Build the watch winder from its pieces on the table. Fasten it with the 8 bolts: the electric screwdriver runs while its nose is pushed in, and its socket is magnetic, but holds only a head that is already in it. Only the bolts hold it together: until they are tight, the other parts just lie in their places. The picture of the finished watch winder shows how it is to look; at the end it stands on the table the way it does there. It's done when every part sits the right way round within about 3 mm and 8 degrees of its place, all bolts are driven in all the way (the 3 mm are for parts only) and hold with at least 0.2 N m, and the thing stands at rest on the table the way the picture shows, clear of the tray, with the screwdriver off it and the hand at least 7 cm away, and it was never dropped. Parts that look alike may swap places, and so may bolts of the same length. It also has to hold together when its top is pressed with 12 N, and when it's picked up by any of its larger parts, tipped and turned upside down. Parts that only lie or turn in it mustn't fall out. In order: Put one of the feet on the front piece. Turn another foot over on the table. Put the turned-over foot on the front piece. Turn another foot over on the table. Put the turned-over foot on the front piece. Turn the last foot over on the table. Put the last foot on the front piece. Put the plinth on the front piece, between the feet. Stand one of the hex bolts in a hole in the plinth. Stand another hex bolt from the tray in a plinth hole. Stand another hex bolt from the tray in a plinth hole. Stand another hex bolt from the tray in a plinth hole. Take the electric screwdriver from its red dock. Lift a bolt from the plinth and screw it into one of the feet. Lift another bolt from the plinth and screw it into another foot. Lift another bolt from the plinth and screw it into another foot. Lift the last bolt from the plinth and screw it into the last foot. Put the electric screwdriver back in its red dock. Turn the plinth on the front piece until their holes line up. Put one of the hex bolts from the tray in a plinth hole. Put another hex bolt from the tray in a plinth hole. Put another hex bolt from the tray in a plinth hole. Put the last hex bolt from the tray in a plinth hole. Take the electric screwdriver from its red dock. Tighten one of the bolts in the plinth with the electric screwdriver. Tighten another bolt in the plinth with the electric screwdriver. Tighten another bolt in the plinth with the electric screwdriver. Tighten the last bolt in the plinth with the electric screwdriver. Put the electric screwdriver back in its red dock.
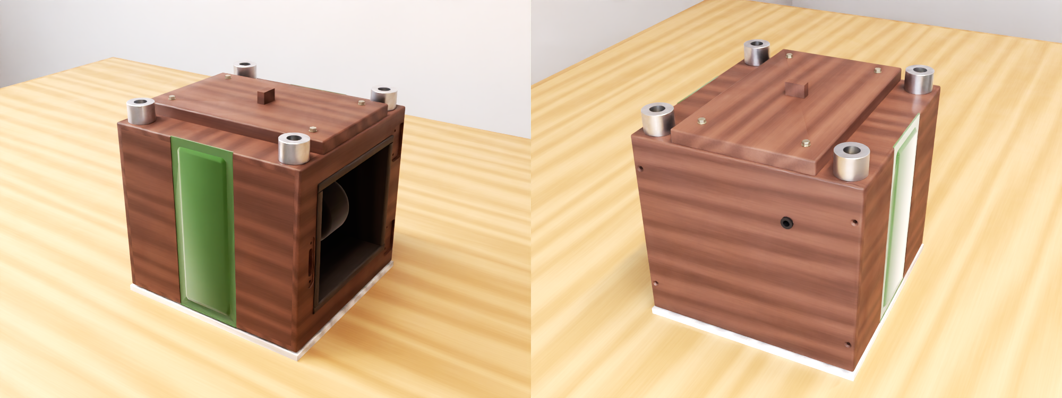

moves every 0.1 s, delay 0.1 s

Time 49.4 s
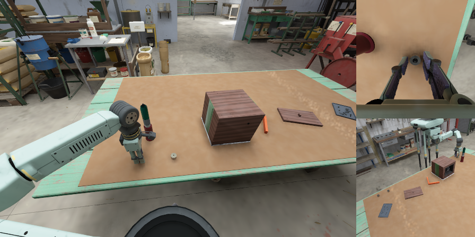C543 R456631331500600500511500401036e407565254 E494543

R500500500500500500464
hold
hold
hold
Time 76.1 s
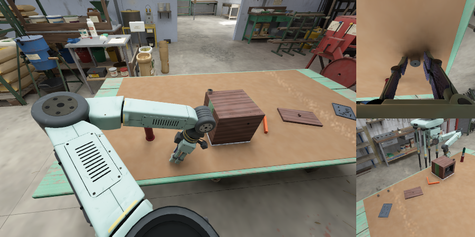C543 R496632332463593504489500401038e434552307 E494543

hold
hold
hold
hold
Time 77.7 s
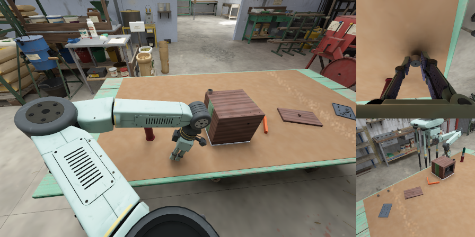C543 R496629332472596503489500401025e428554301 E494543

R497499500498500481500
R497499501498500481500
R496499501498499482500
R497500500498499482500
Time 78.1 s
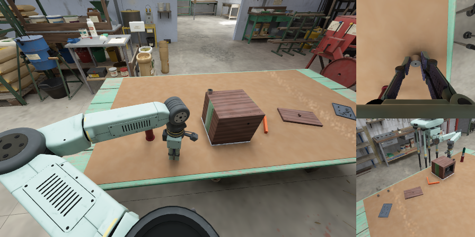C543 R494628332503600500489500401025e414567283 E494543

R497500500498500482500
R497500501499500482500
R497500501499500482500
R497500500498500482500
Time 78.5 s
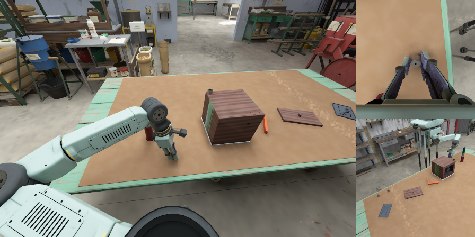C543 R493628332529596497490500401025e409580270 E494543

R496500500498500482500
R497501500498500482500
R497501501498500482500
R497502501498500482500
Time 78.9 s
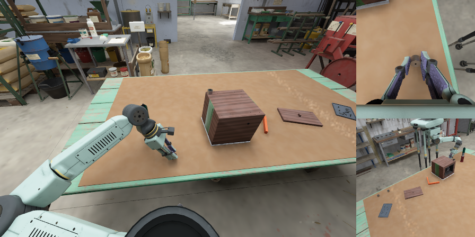C543 R491628332551586495490500401025e408591263 E494543

R497502500498500482500
R498502500498500482500
R498502500498500483500
R498502500498501484500
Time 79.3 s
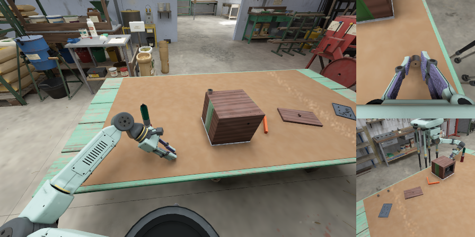C543 R490629333572569493490500401025e410605256 E494543

R498502501498500487500
R499503501499500490500
R500503500500500494500
R500504500500500497500
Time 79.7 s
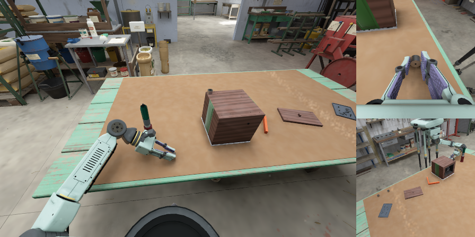C543 R489630333584553491490500401025e414615253 E494543

R500504500500500499515
R500502500499500499511
hold
R500500500500500500500
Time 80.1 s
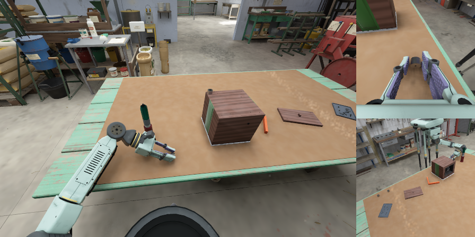C543 R489631333586550491490500401035e415617252 E494543

hold
hold
hold
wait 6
R500497500500500502500
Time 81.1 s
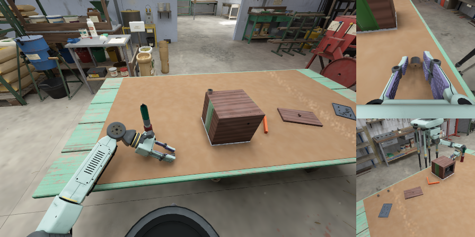C543 R489631333586550491490500401036e415617252 E494543

R500492500501500505500
R501491500501500510500
R501494500501500514500
R501497500502500517500
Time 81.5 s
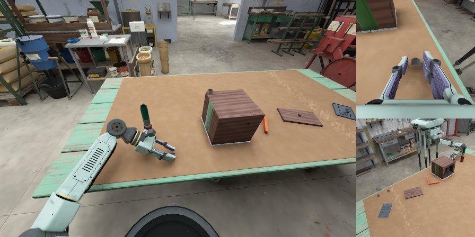C543 R490629333582556491490500401036e413613254 E494543

R501498500502500518500
R502498499502500518500
R502499499502500518500
R502499499502500518500
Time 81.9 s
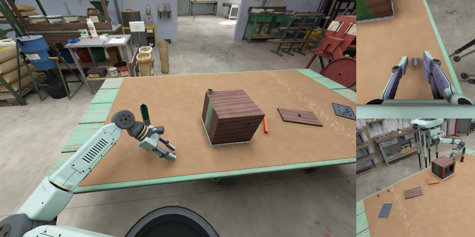C543 R490628333562578493490500401036e408596260 E494543

R501499500502500518500
R501499500502500518500
R502499499502500518500
R503499499502500518500
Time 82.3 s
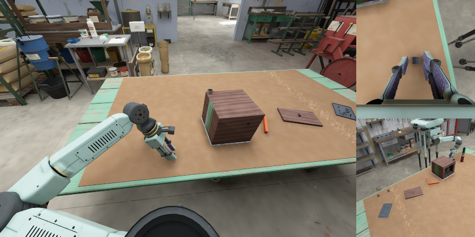C543 R491627333542591496490500401036e408585266 E494543

R503499500502500518500
R502500500502500518500
R502500500502500518500
R502500500501500518500
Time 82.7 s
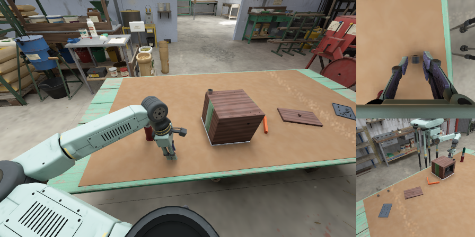C543 R492627332517599499490500401036e411571276 E494543

R502500500501500518500
R503501500502501518500
R503501500502501518500
R502501500502500518500
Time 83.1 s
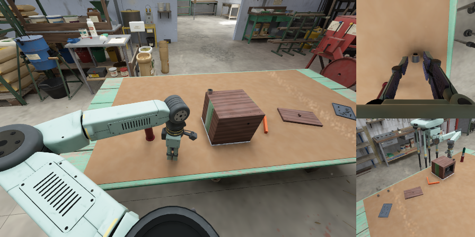C543 R493627332490600501489500401036e419558289 E494543

R502501500502500518500
R502501500502500518500
R503501500502500518500
R503501500502500518500
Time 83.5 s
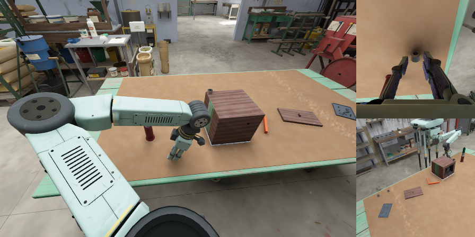C543 R494628332464593504489500401036e433548303 E494543

R502501500502500518500
R501501500502500516500
R502502500502500515500
R501502499501500512500
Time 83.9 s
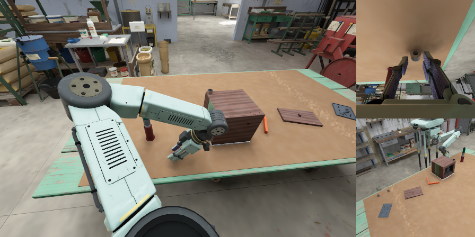C543 R494629332441580507489500401036e448544315 E494543

R501502499501500509500
R500502500501500505500
R501503500500500503500
hold
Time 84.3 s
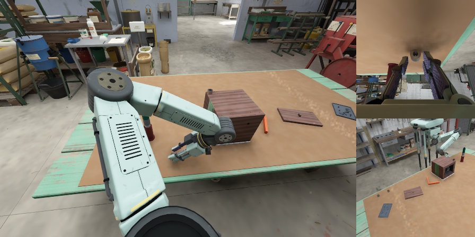C543 R495630332430571508489500401036e458545321 E494543

hold
hold
hold
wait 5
R500502500
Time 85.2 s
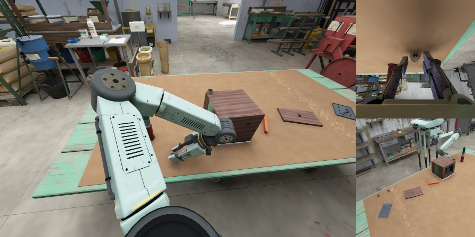C543 R495630332430571508489500401036e458545321 E494543

R500504501
R500505501
R500505500
R500500500
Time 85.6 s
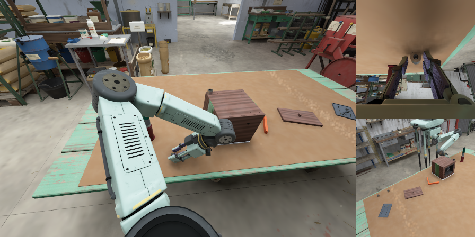C543 R495631333429570507489500401036e458546322 E494543

hold
hold
hold
hold
hold
hold
hold
R500501500
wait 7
R500501500500500500464
hold
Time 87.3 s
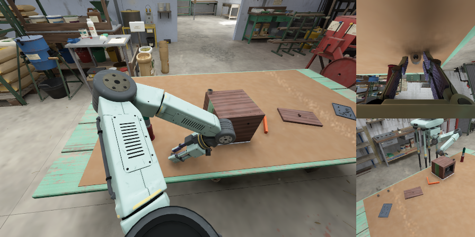C543 R495631333429570507489500401036e458546322 E494543

hold
hold
hold
hold
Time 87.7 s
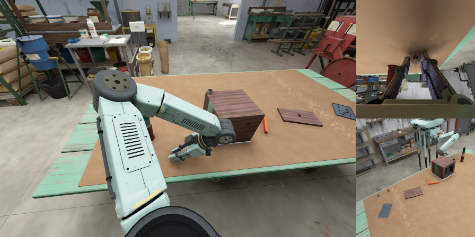C543 R495631332429570507489499401025e458546322 E494543

hold
hold
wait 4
R500500500501500499500
R499496500501500497500
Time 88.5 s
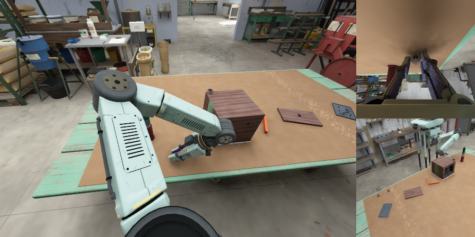C543 R495631332429571507489499401025e458546322 E494543

R499492500500500494500
R499493500498500488500
R498497500498500484500
R496498501498500481500
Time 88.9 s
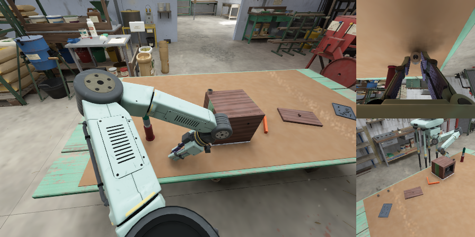C543 R495629332439579506489500401025e452544317 E494543

R496499501498500481500
R496499501498500481500
R497500500498500481500
R497500501498500481500
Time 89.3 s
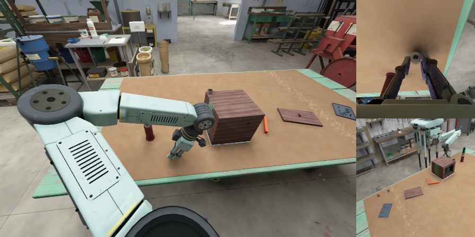C543 R493628333463593504489500401025e435547304 E494543

R497500501498500481500
R497500501498500481500
R497501500498500481500
R496501500498500481500
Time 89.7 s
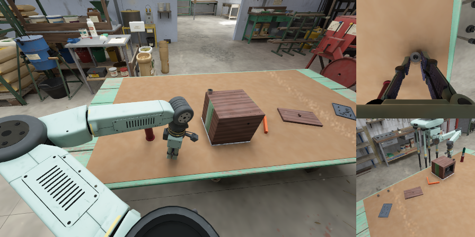C543 R492628333491600501489500401025e421555290 E494543

R496501500498500481500
R496502500498500481500
R497502500498500481500
R497502500498500481500
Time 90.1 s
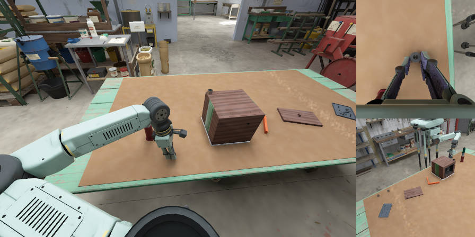C543 R490629333519598498489500401025e411568276 E494543

R497502500498500481500
R497502500498500482500
R498502500498500485500
R499502500498500489500
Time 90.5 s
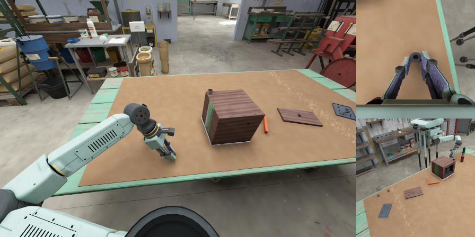C543 R489629333545589496489501401025e408583265 E494543

R499502500499500493500
R500504500500500496500
R500505500500500498515
R500503500500500499511
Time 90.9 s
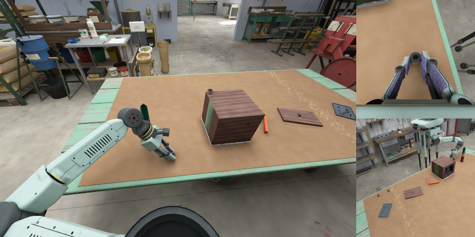C543 R489631333554584494489500401025e408590261 E494543

hold
hold
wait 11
R500499500
R500495500500500502500
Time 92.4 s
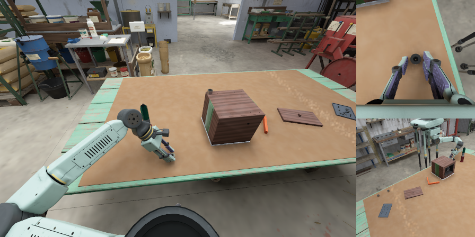C543 R489631333554584494489500401036e408591260 E494543

R501491499500500505500
R502492499501500510500
R503496500502500515500
R503498500502500517500
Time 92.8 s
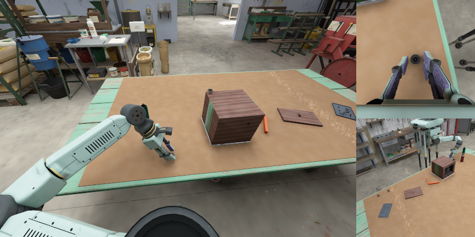C543 R489628333545589495489500401036e408585263 E494543

R503498500501500516500
R502498500502500516500
R503499500502500517500
R503499500502500516500
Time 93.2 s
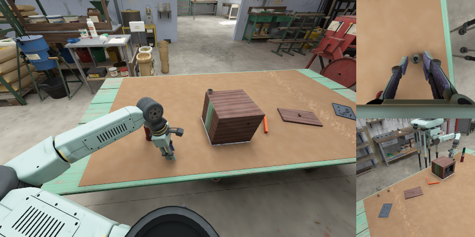C543 R491628333522598498489500401036e410572272 E494543

R503500500501500514500
R501500500501500510500
R501500500501500507500
R501500499500500504500
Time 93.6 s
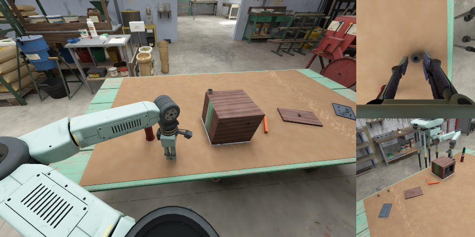C543 R492628333503600500489500401036e415561281 E494543

R501500499500500502500
R501500500500500501500
hold
hold
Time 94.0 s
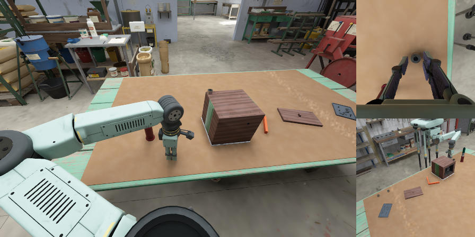C543 R492628333500600500489500401036e416559284 E494543

hold
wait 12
R499502500
R499506499
R499507499
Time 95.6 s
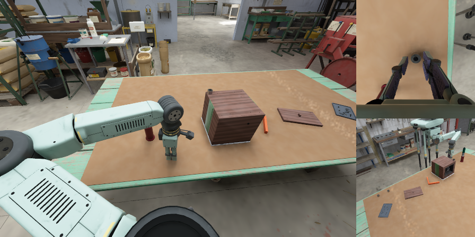C543 R492628333500600500489500401036e416559284 E494543

R499506500
R499505500
R500504499
hold
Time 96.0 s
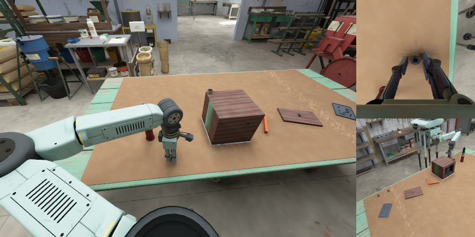C543 R491631332500600500489500401036e416561283 E494543

hold
R500500501500500500464
hold
hold
hold
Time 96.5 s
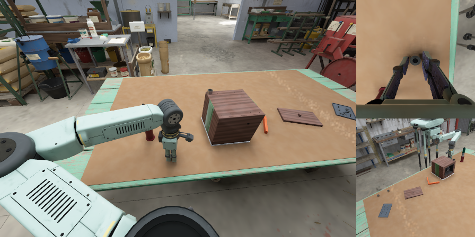C543 R491631332500600500489500401028e416561284 E494543

hold
hold
hold
hold
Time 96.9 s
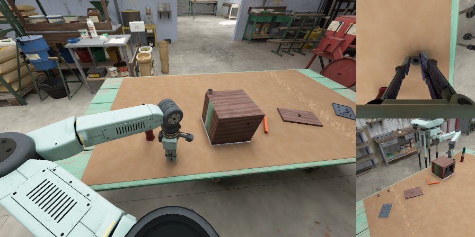C543 R491631332500600500489500401024e416561284 E494543

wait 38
R500499500
R500495500
R501491500
R504485502
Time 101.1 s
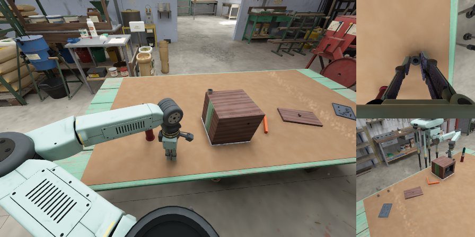C543 R492629332500600500489500401024e416560283 E494543

R509480504500499500500
R517472508500498500500
R524465511500497500500
R529462513500496500500
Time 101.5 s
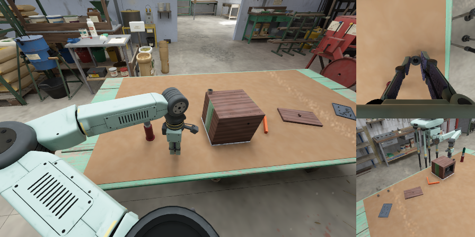C543 R498618335500600500492500400024e421554289 E494543

R532462514500495500500
R535463515500495500500
R535464516500496500500e529491531
R536463516500496500500e530499534
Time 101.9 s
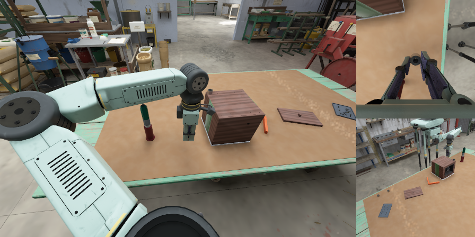C543 R511603341500600500498500400024e429546298 E494543

R536465516500495500500
R537466515500495500500
R537466514500496500500
R535468513501496500500e535487518
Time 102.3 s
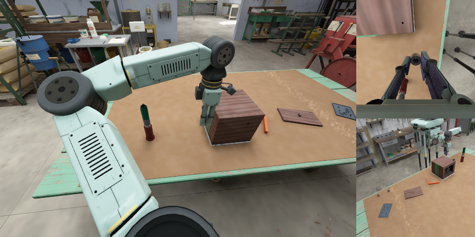C543 R527588348500600499505499400024e443542310 E494543

R531473511501496499500e531499519
R523483509501497499500
R514494507500498500500
R506502503
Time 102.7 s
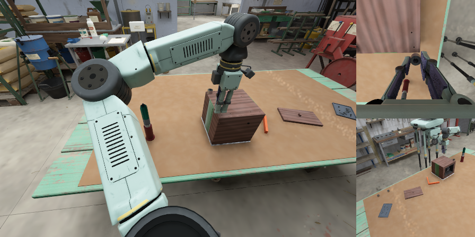C543 R539578352500600500510500401024e458538318 E494543

R502506501
hold
hold
hold
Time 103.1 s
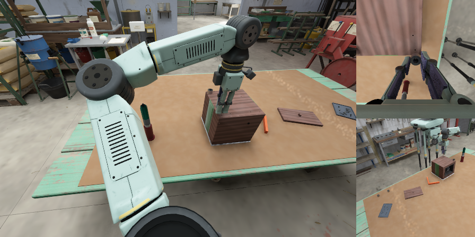C543 R539579352500600500510500401024e458539318 E494543

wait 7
R503501501
R505502502
R505502502
R505502501
